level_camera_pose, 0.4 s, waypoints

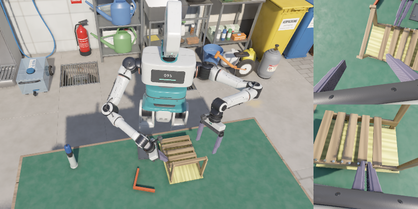R 109 1318 832, 56 82 9, 16 0 -99, 6. L 325 1115 803, -13 95 -28, -58 16 80, 116. Base. Camera 1395, 3 71 71, 100 -4 0
R527830458556582509516500401006 L581779451487595472442516580116 B500500500

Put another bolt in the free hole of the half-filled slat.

R527831458556582509516500401000
